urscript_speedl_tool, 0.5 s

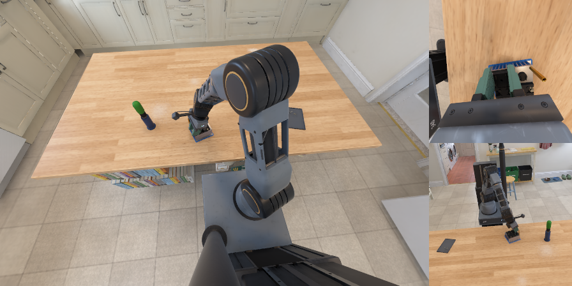R -99 591 385, -31 94 -15, -44 0 90, 28. Base. Camera 654, 0 88 47, 100 0 0

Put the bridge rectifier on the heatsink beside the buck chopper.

speedl(in_tool([0.001, 0.000, -0.002, 0.00, 0.00, 0.00]), a=5)
rq_move(151)
set_base([0.000, 0.000, 0.000])
